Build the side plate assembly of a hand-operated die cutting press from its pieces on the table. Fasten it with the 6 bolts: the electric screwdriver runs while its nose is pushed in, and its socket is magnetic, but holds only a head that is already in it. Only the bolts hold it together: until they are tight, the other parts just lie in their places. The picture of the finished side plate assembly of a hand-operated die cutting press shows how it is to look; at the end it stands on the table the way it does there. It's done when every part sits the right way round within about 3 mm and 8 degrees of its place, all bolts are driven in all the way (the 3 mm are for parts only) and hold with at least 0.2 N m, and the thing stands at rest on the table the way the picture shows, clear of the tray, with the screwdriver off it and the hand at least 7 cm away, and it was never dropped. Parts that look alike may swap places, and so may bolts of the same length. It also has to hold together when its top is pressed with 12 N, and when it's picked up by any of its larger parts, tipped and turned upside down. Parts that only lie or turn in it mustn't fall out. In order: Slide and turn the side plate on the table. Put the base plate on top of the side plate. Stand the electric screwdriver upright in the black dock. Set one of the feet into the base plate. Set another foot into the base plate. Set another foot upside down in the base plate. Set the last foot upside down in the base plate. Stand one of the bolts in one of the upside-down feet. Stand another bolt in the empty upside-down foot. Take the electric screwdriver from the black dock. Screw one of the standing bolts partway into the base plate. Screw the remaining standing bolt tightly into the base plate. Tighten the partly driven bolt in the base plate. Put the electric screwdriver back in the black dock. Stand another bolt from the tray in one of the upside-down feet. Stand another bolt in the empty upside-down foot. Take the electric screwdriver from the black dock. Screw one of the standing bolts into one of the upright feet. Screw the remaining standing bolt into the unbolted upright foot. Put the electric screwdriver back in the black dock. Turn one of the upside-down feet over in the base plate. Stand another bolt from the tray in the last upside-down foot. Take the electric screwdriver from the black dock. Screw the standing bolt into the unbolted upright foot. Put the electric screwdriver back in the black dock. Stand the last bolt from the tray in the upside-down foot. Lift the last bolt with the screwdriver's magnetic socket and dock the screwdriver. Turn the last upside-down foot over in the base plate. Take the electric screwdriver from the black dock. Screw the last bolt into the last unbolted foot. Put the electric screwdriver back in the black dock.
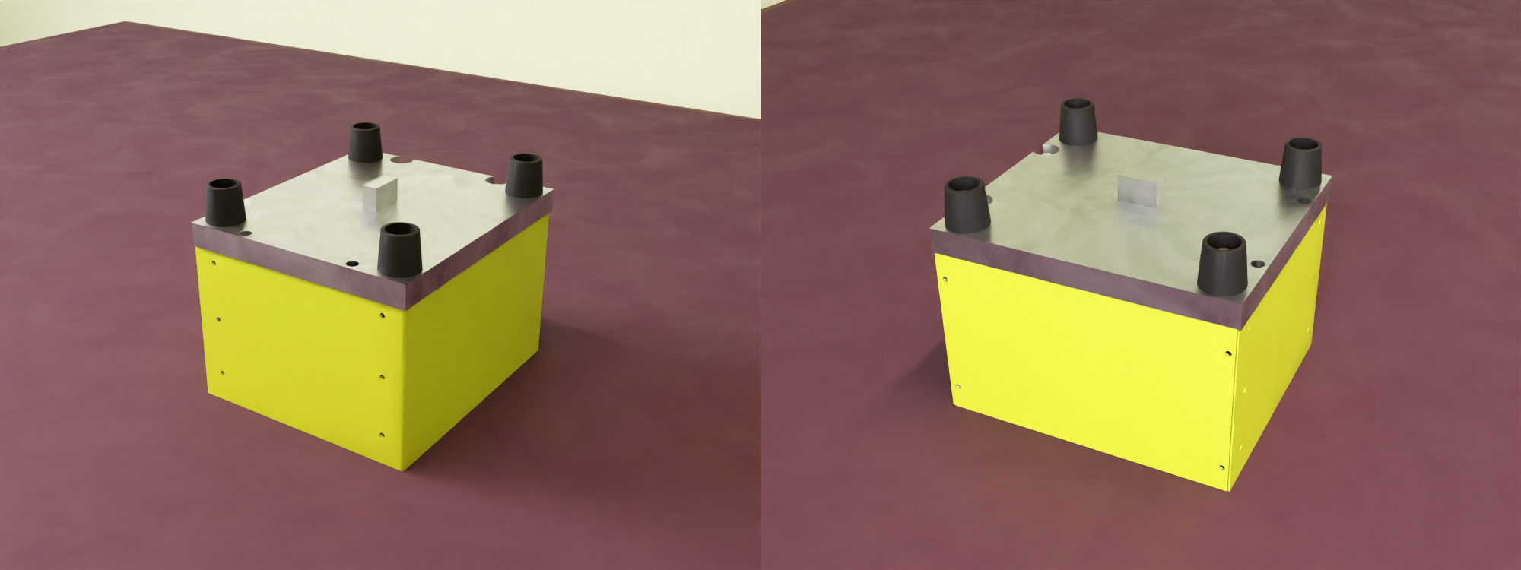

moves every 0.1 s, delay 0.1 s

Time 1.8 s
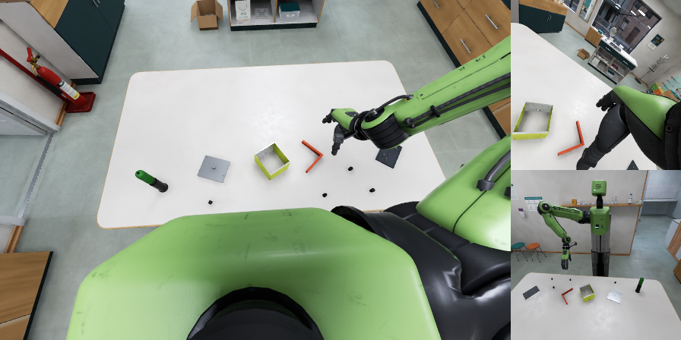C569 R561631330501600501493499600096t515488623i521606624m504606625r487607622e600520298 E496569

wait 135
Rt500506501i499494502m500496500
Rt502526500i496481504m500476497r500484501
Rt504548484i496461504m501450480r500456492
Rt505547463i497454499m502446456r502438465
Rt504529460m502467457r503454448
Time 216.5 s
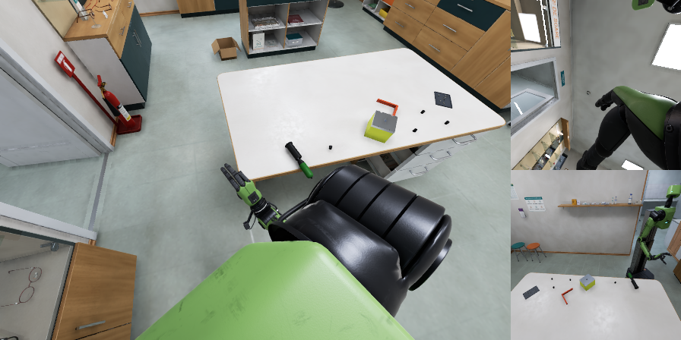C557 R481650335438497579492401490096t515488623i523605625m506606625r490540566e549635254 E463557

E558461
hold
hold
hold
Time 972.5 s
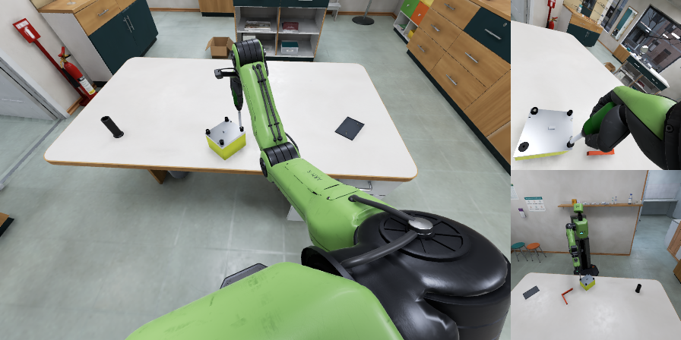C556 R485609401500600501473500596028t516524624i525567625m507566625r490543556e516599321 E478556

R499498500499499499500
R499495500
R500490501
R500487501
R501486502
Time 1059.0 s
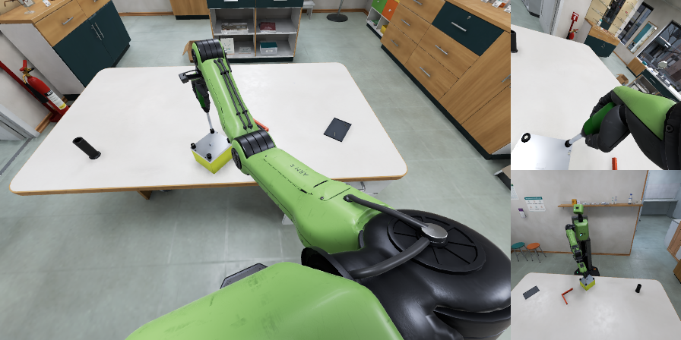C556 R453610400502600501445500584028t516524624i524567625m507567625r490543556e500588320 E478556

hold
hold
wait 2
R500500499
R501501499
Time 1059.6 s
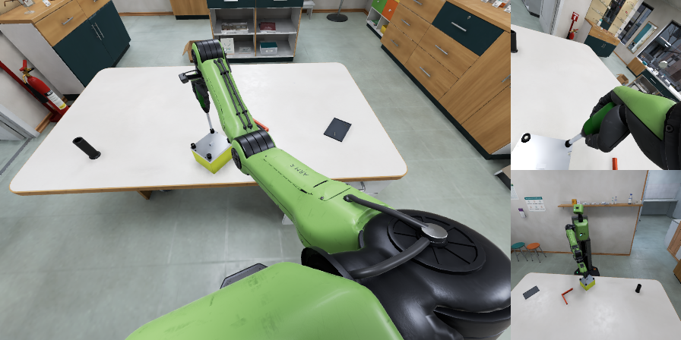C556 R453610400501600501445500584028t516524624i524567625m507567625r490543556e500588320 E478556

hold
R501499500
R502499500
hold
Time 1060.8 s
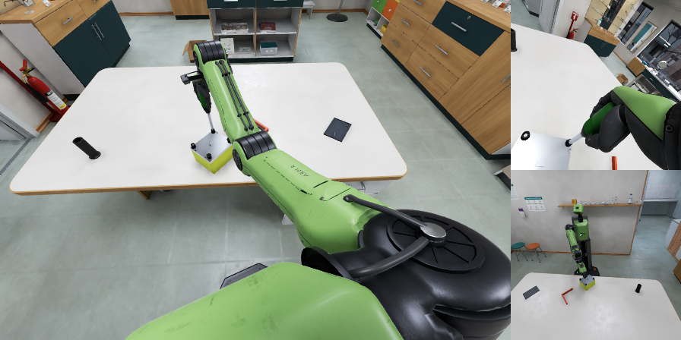C556 R454611400502600501445500584028t516524624i524567625m507567625r490543556e500589320 E478556

hold
hold
hold
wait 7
R500499500
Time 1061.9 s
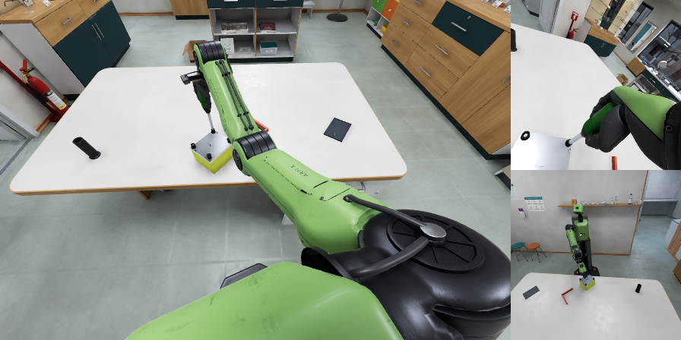C556 R454611400502600501445500584028t516524624i524567625m507567625r490543556e500589320 E478556

R499499500
R499500500
hold
R500500499
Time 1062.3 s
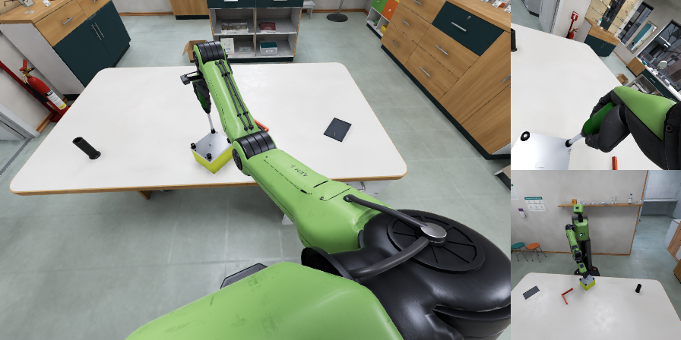C556 R454611400502600501445500584028t516524624i524567625m507567625r490543556e500589320 E478556

R500500499
R500501499
hold
Ri497483495
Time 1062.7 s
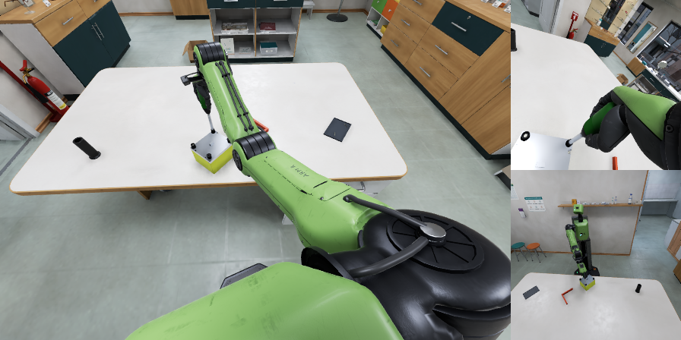C556 R454611400502600501445500584028t516524624i524567625m507567625r490543556e500589320 E478556

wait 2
Rt503532489
R501501500
R501502500
R501504500
R501505500
R501505501
R501505501
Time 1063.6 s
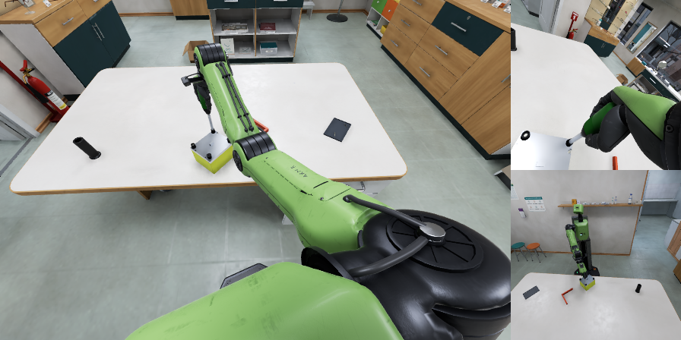C556 R454612400502600502445500584028t516524624i524567626m507567625r490543556e500590320 E478556

hold
hold
R500504500
R499504500
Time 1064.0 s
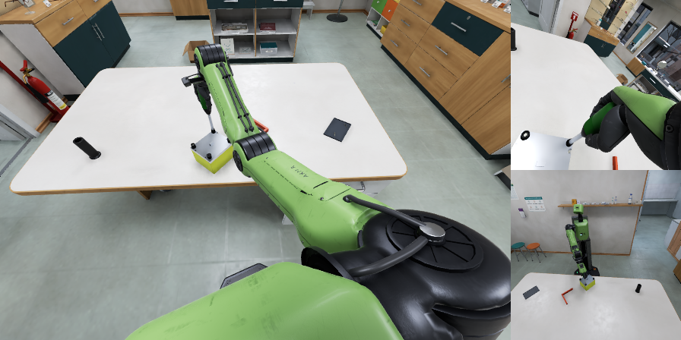C556 R454612400502600502445500584028t516524624i524567626m507567625r490543556e500590320 E478556

hold
hold
Rm499485494
R500504499
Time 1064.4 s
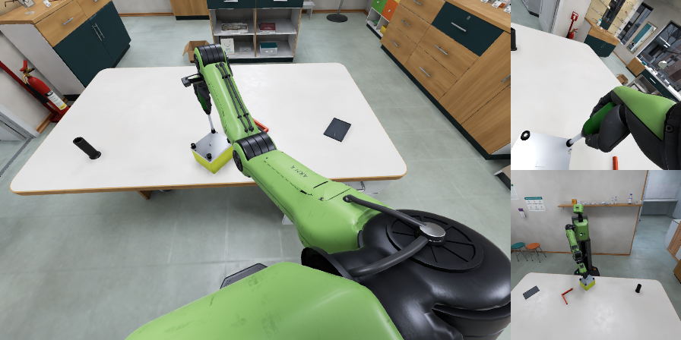C556 R454612400502600502445500584028t516524624i524567626m507567625r490543556e500590320 E478556

hold
hold
hold
R501503501
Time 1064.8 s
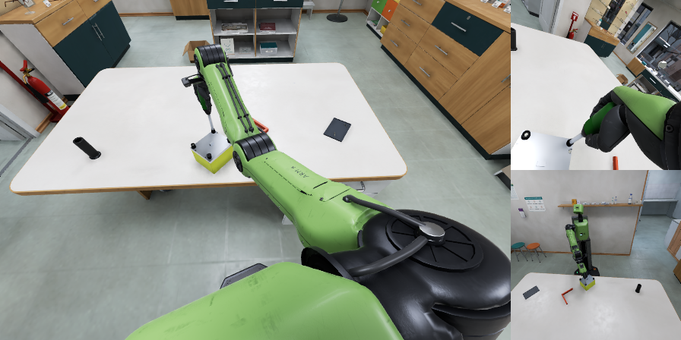C556 R454612400501600502445499584028t515524624i524567626m506567625r490543556e500590320 E478556

hold
R501503502
hold
R500503501
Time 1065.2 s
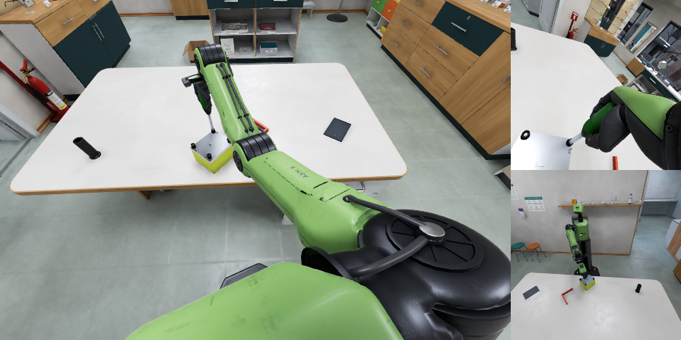C556 R454612400502600502445500584028t516524624i524567626m506567625r490543556e500590320 E478556

R500504500
hold
R500502500
R499499501
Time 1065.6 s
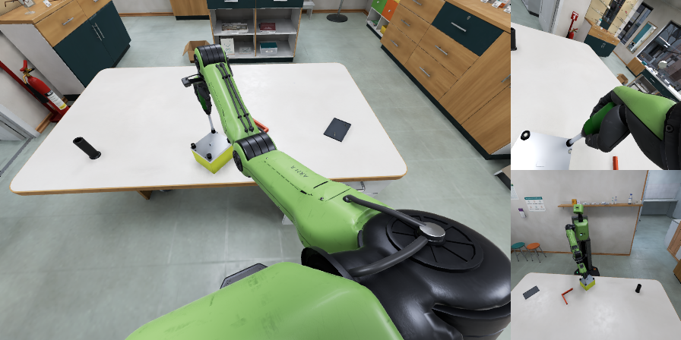C556 R454613400502600501445500584028t516524624i524567626m506567625r490543556e500590320 E478556

R499497501
hold
hold
hold
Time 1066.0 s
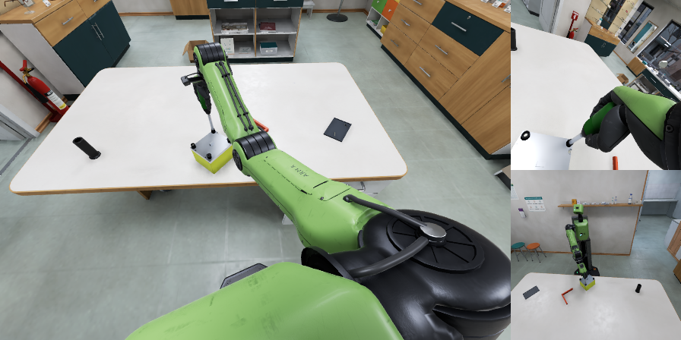C556 R454612400502600501445500584028t516524624i524567626m506567625r490543556e500589320 E478556

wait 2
R500502500
R500506500
R500508500
R500508500
hold
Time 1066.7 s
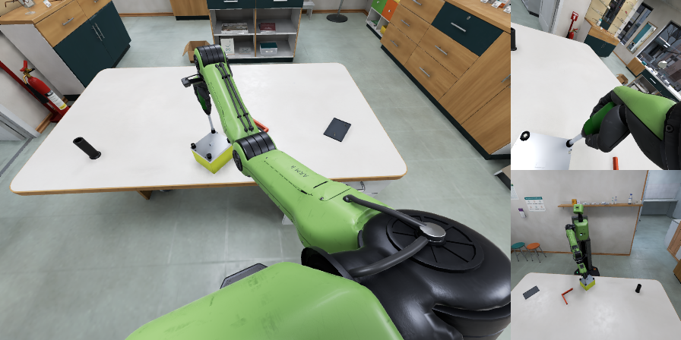C556 R454613400502600502445499584028t515524624i524567626m506566625r490543556e500590321 E478556

hold
hold
Rt502532489
hold
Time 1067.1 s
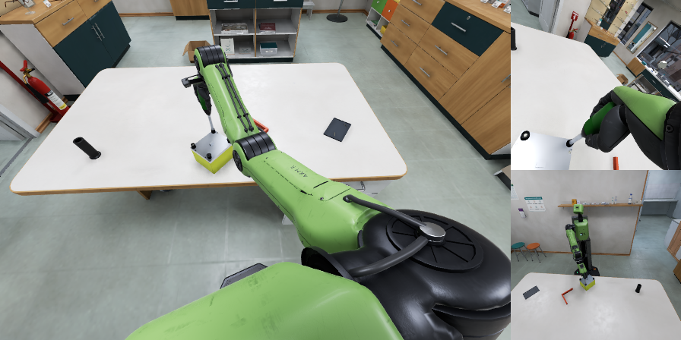C556 R454613400502600502445500584028t515524624i524567626m506566625r490543556e500590320 E478556

R500506500
hold
hold
R501506500t504532489
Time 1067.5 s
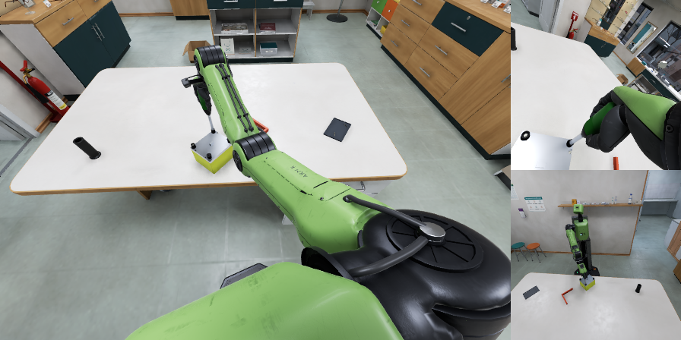C556 R454613400501600502445500584028t515524624i524567626m506566625r490543556e500590320 E478556

hold
hold
R500506501
hold
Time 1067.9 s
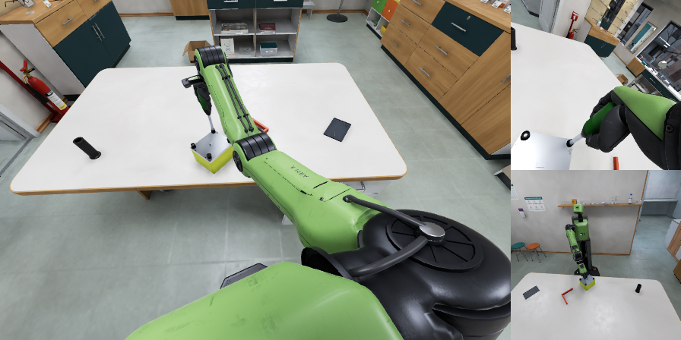C556 R454613400501600502445499584028t515524624i524567626m506566625r490543556e500590320 E478556

hold
R501506500
hold
hold
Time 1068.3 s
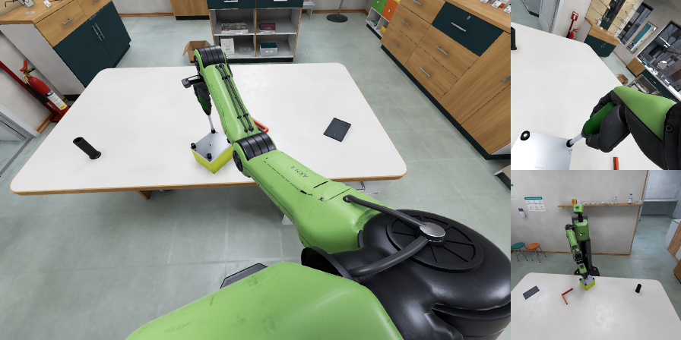C556 R454613400502600502445500584028t515524624i524567626m506566625r490543556e500590320 E478556

hold
R500507500
hold
hold
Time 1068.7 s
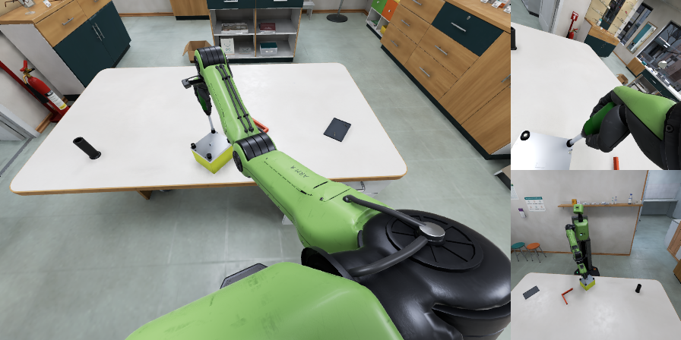C556 R454614400501600502445499584028t515524624i524567626m506566625r490543556e500590320 E478556

hold
hold
hold
hold
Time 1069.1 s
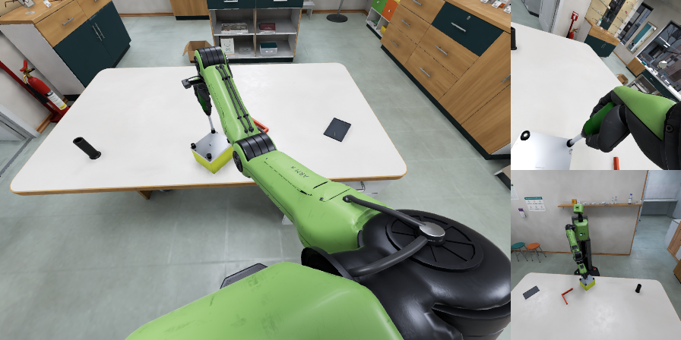C556 R454614400501600502445499584028t515524624i524567626m506566625r490543556e500590320 E478556

hold
hold
hold
R501506501
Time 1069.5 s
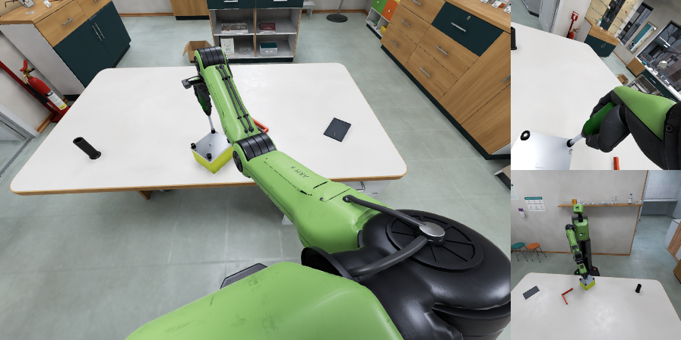C556 R454614400501600502445499584028t515524624i524567626m506566625r490543556e500590320 E478556

hold
hold
R500506500
hold
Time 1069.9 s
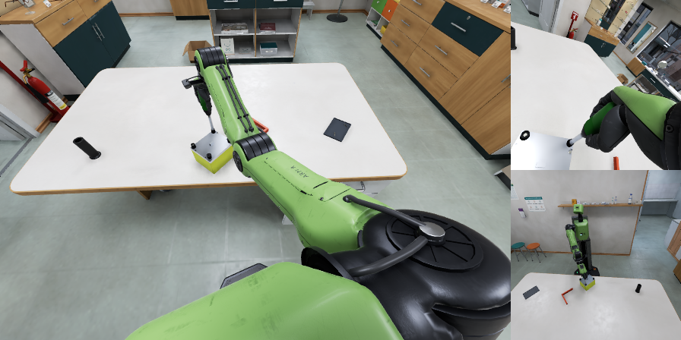C556 R454614400502600502445500584028t515524624i524567626m506566625r490543556e500590320 E478556

hold
hold
R501507500
hold
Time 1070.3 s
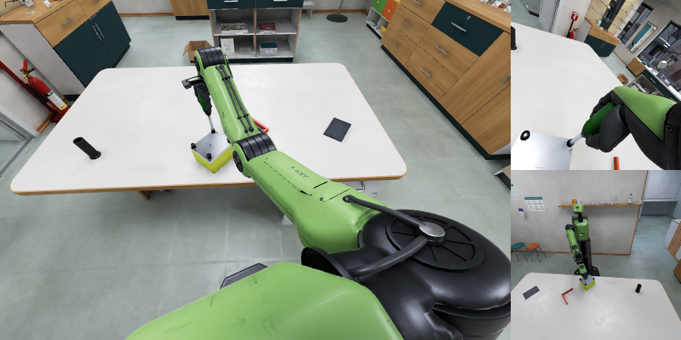C556 R454614400502600502445500584028t515524624i524567626m506566625r490543556e500590320 E478556

hold
hold
hold
Rt508532489
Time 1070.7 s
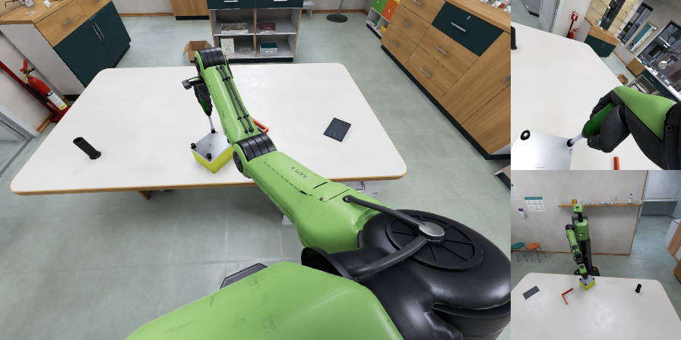C556 R454614400501600502445499584028t509524624i525565625m507567625r490543556e500590320 E478556

Rt514533488i497486495
hold
Rt519533488
Rt511533488i497484494
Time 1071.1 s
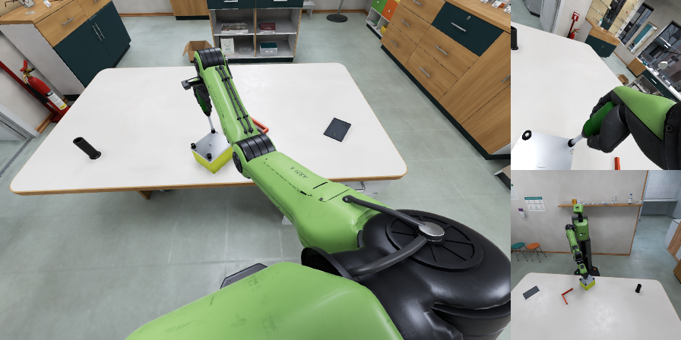C556 R454614400502600502445500583028t514523624i524567625m506566625r490543556e500590320 E478556

Rt507533488i497482494m499487494
R499506501500500500500
R499505500t503533488m500489495
R499504500
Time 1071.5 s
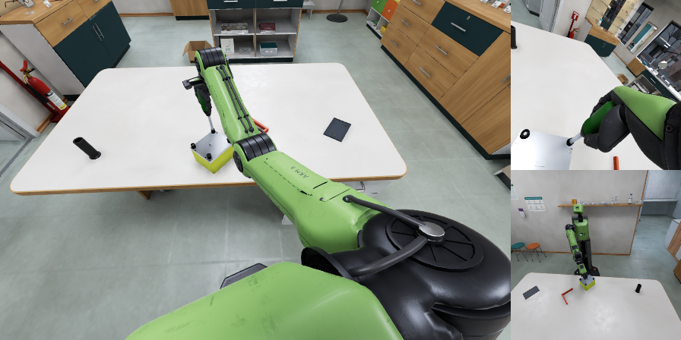C556 R454614400502600502445500583028t518523624i524567625m505564624r490543556e500590320 E478556

R499503501
R499501500t502533488
R499499500
R498498500
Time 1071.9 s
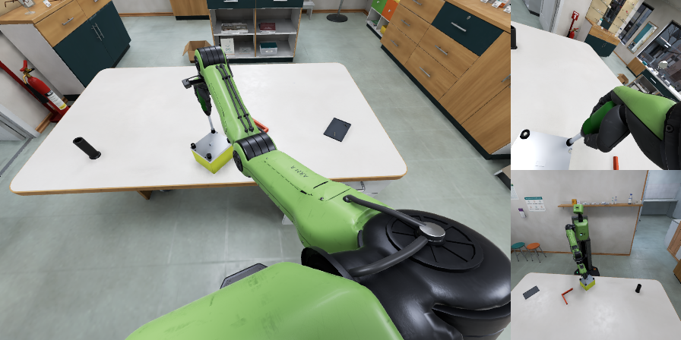C556 R454614400502600501445500583028t518523624i524567625m505565625r490543556e500590320 E478556

R498496501
R499493500
R500489500
R499484499m500488495
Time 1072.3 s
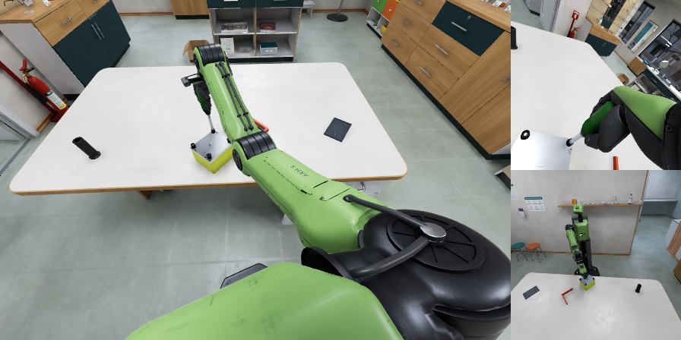C556 R454612400502600501445501583028t517523624i524568625m505565625r490543556e500589320 E478556

R499483499t502533488
R500483499
R500484499
R500488499
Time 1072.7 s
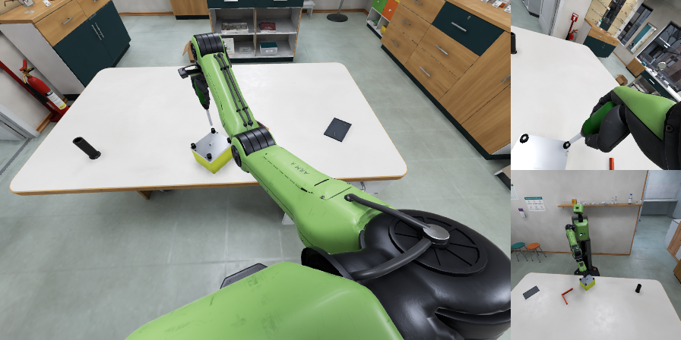C556 R454606400502600502445500584028t516524624i524568625m505565625r490543556e500587321 E478556

R500492499
hold
R500498500
hold
hold
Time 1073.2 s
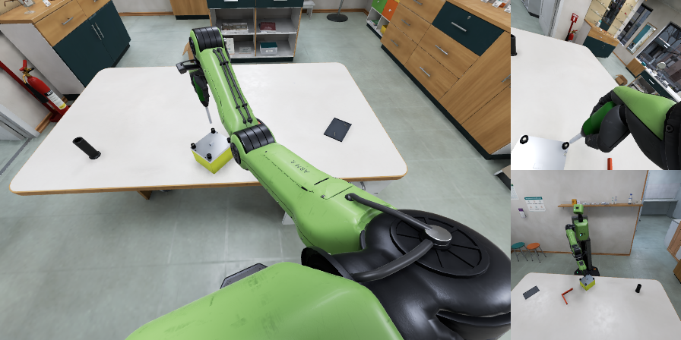C556 R454603400502600502445500584028t516524624i524568625m505565625r490543556e499585322 E478556

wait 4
Rt502532489
hold
hold
hold
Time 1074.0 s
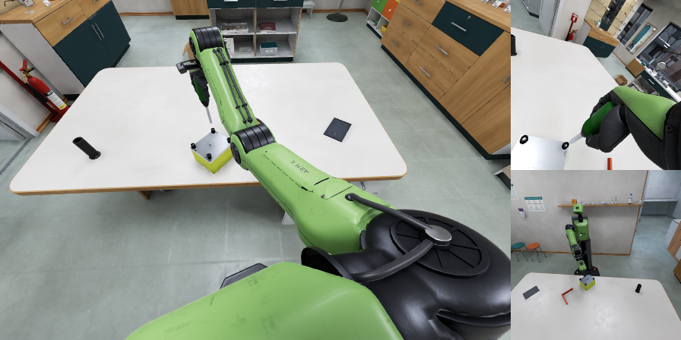C556 R454603400502600502445500584028t515524624i524567625m505565625r490543556e499585322 E478556

hold
hold
Rt504533488
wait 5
Rt505533489
hold
hold
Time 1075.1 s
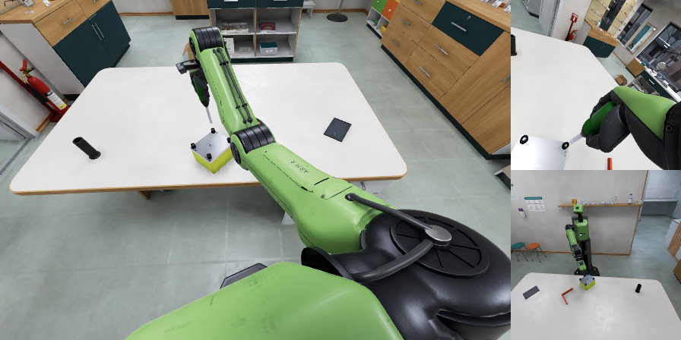C556 R454603400502600502445500584028t514524624i524567625m505565625r490543556e499585322 E478556

hold
hold
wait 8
R501496498
R502489495
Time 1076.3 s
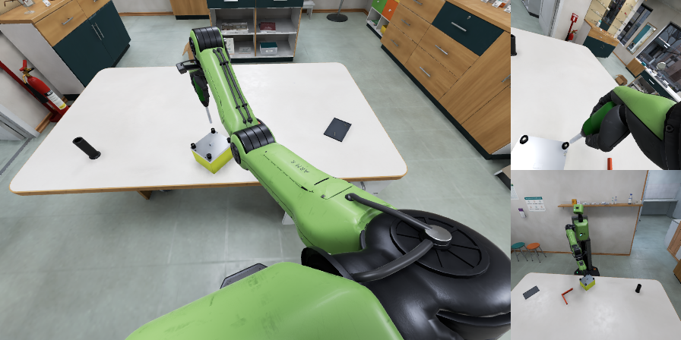C556 R454603400502600502445500584028t515524624i524568625m505565625r490543556e499585322 E478556

R504482492
R506478490
R506481490
R503489494
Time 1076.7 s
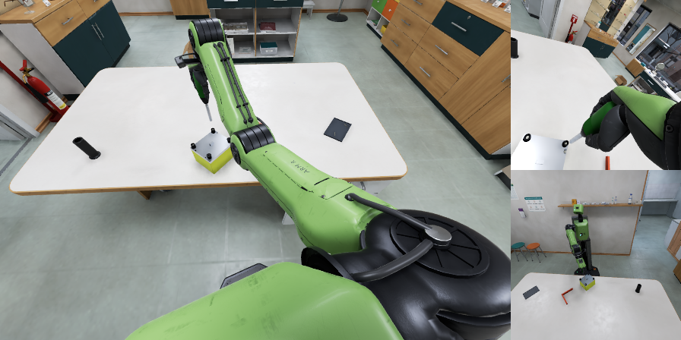C556 R456597397502600502445499584028t515524624i524568625m505565625r490543556e499585322 E478556

hold
hold
hold
R500498499
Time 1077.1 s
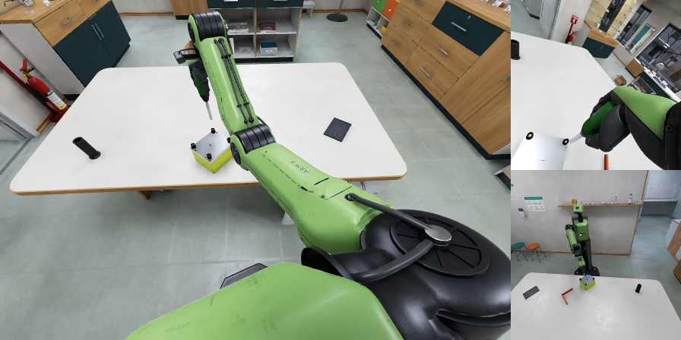C556 R457595396502600502445500584028t515524624i524568625m505565625r490543556e499585322 E478556

R498498499 B504500505
R492498497500498500500 B512500515
R481499496499496500500t504533488 B522501531
R468501494499494501500 B531502548
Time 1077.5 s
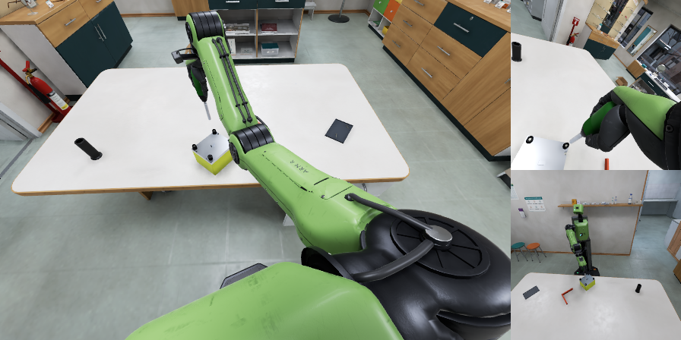C556 R454594395501600502443499582028t515524624i524568625m505565625r490543556e499585321 E478556

R459501491499493501500 B539503561
R461499489499493501500 B547504569
R469498489500494500500 B553505576
R477499492500495500500 B557506581
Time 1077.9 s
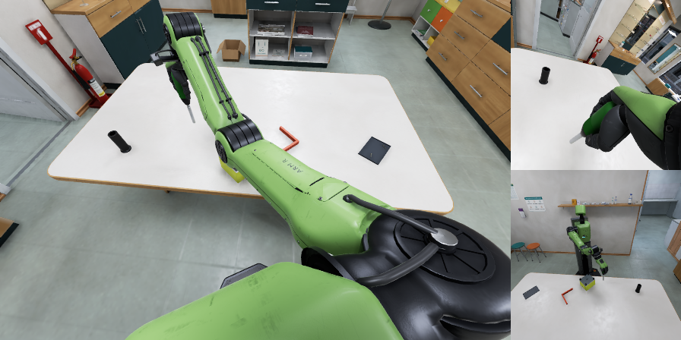C556 R439595391500600500436500577028t515524624i524568625m505565625r490543556e495580317 E478556

R483499493500497500500 B560506583
R489499495 B561506581
R496498498 B560506579
R502498499 B557506574
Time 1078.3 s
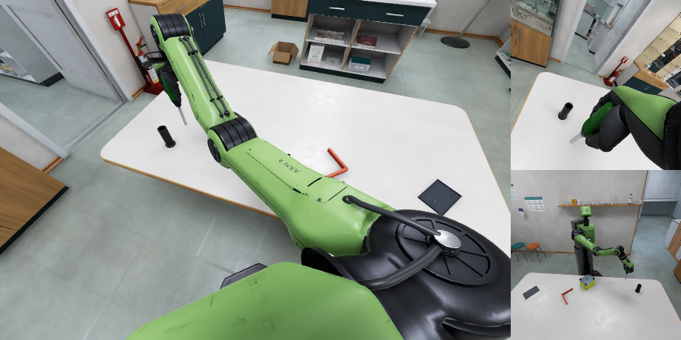C557 R433595388500600500433500574028t515524624i524568625m505565625r490543556e493577315 E478556

R507497501501501500500 B552505567
R514498503501503500500 B546504557
R520498505501504500500 B539504547
R525498506500505500500 B531503536
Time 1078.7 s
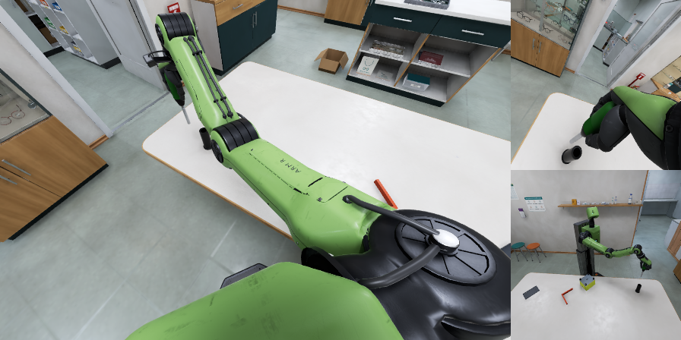C557 R438595390500600500435500576028t515524624i524568625m505565625r490543556e493578316 E478556

R528498506500505500500 B521502523
R533497507501506500500 B510502510
R534497506501506500500i497481494
R528496505501505499500t503532488
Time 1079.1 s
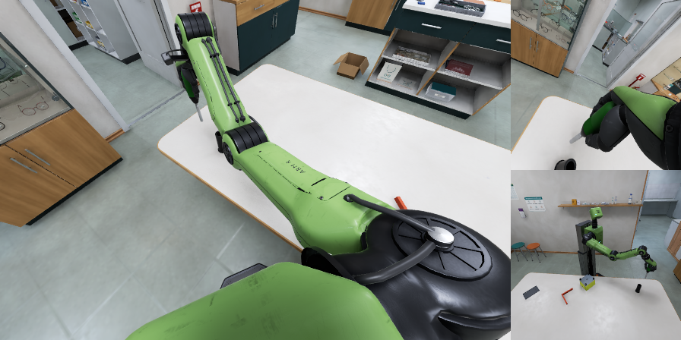C557 R450595394501600501441500581028t515524624i524568625m505565625r490543556e496583319 E478556

R515498503500503499500
R505500502
hold
R501498500t504532488
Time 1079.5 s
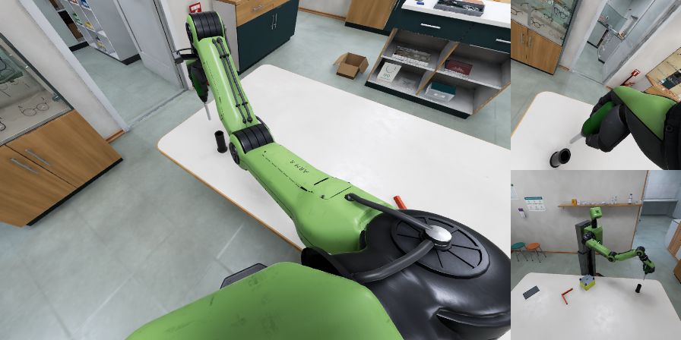C556 R455595395502600501444500583027t515524624i525568625m505565625r490543556e499585321 E478556

R502497499
R502498500
R501499500
R501499500500501500500
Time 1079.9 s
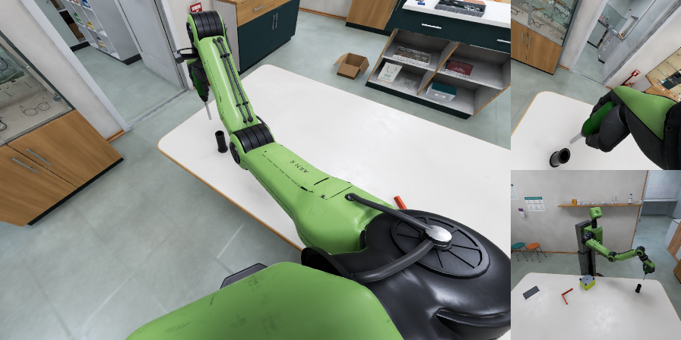C556 R456595396502600501444500583027t515524624i525568625m505565625r490543556e499585322 E478556

R501501500500500500500 B500500500
R503508500500500500500
R505518499500501500500
R508527498
